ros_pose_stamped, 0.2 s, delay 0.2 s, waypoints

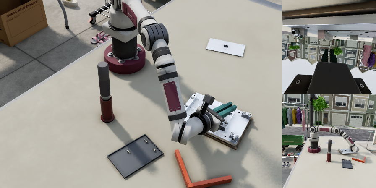R 491 -34 78, 17 96 -23, -98 18 2, 6. Camera 716 -784 821, -45 57 -69, 77 63 1
pose: {position: {x: 0.4911, y: -0.0339, z: 0.0779}, orientation: {x: -0.496, y: 0.606, z: 0.403, w: 0.474}}
gripper: {position: 0.0060}

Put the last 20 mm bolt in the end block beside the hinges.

pose: {position: {x: 0.4919, y: -0.0304, z: 0.0634}, orientation: {x: -0.496, y: 0.602, z: 0.404, w: 0.477}}
gripper: {position: 0.0000}
